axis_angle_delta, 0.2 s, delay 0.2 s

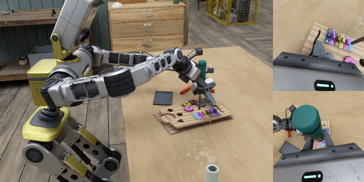R 610 -18 186, 60 38 -71, 54 -84 0, 33. L 683 61 43, 44 -64 -63, -82 -57 0, 0. Base. Camera 447 -1137 691, -9 90 -43, 100 8 -4

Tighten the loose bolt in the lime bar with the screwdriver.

right position: 1.3 -2.7 -0.7; rotation: 0.05 -0.02 -1.00 2.6; gripper: 0.1
left position: 0.0 0.0 -0.4; rotation: 0.70 0.71 0.04 0.5
base: 0.0 0.0 0.0
